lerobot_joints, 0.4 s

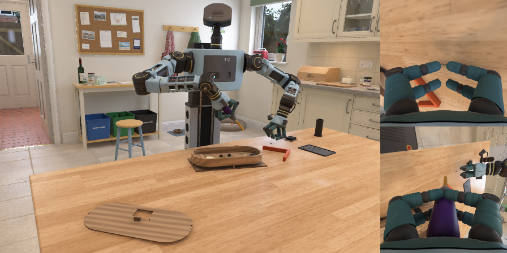R joints 55 55 -65 120 101 -64 -37, 372 -50 932, -13 67 -73, 4 74 67, 0, tips 19 -8 105, 19 7 104, -19 10 106, -19 -11 106. L joints 7 67 -36 122 71 -63 -45, 354 209 781, 6 -38 -92, -10 92 -39, 8, tips 19 12 109, 19 -12 109, -19 -12 109, -19 12 109. Torso joints 681. Base. Camera 1621 -702 1228, -91 32 -25, 33 94 2
{"right_j1.pos": 54.9, "right_j2.pos": 54.9, "right_j3.pos": -65.4, "right_j4.pos": 119.8, "right_j5.pos": 100.7, "right_j6.pos": -63.8, "right_j7.pos": -36.6, "right_grip.pos": 0, "right_thumb_x.pos": 18.8, "right_thumb_y.pos": -7.8, "right_thumb_z.pos": 105.3, "right_index_x.pos": 18.6, "right_index_y.pos": 6.9, "right_index_z.pos": 104.4, "right_middle_x.pos": -18.6, "right_middle_y.pos": 10.5, "right_middle_z.pos": 106.1, "right_ring_x.pos": -18.6, "right_ring_y.pos": -10.9, "right_ring_z.pos": 106.5, "left_j1.pos": 6.8, "left_j2.pos": 66.9, "left_j3.pos": -35.6, "left_j4.pos": 121.9, "left_j5.pos": 70.7, "left_j6.pos": -62.8, "left_j7.pos": -44.9, "left_grip.pos": 7, "left_thumb_x.pos": 18.6, "left_thumb_y.pos": 12.0, "left_thumb_z.pos": 108.7, "left_index_x.pos": 18.6, "left_index_y.pos": -11.9, "left_index_z.pos": 108.8, "left_middle_x.pos": -18.6, "left_middle_y.pos": -11.8, "left_middle_z.pos": 108.7, "left_ring_x.pos": -18.6, "left_ring_y.pos": 11.7, "left_ring_z.pos": 108.7, "t1.pos": 681.3, "forward.pos": 0.0, "left.pos": 0.0, "turn_left.pos": 0.0}

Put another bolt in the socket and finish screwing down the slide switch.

{"right_j1.pos": 55.0, "right_j2.pos": 54.9, "right_j3.pos": -65.3, "right_j4.pos": 119.6, "right_j5.pos": 101.0, "right_j6.pos": -64.2, "right_j7.pos": -36.7, "right_grip.pos": 0, "right_thumb_x.pos": 18.5, "right_thumb_y.pos": -1.3, "right_thumb_z.pos": 100.9, "right_index_x.pos": 18.6, "right_index_y.pos": -2.2, "right_index_z.pos": 96.5, "right_middle_x.pos": -18.6, "right_middle_y.pos": -2.4, "right_middle_z.pos": 95.8, "right_ring_x.pos": -18.6, "right_ring_y.pos": 1.5, "right_ring_z.pos": 96.3, "left_j1.pos": 18.6, "left_j2.pos": 59.9, "left_j3.pos": -46.3, "left_j4.pos": 123.1, "left_j5.pos": 59.3, "left_j6.pos": -76.6, "left_j7.pos": -77.4, "left_grip.pos": 7, "left_thumb_x.pos": 18.6, "left_thumb_y.pos": 12.1, "left_thumb_z.pos": 108.8, "left_index_x.pos": 18.6, "left_index_y.pos": -12.0, "left_index_z.pos": 109.0, "left_middle_x.pos": -18.6, "left_middle_y.pos": -12.5, "left_middle_z.pos": 108.9, "left_ring_x.pos": -18.6, "left_ring_y.pos": 12.1, "left_ring_z.pos": 109.2, "t1.pos": 681.4, "forward.pos": -0.1, "left.pos": 0.0, "turn_left.pos": 0.0}
